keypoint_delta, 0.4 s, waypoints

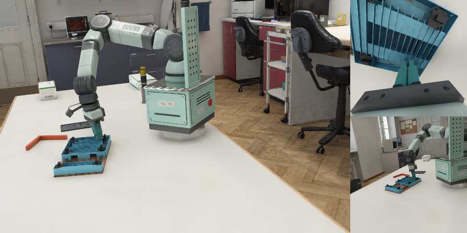R -347 538 1506, 11 99 7, -55 0 84, 6. Camera 1347, -2 30 95, 100 6 0

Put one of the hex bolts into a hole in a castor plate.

R500502500496499506503499496
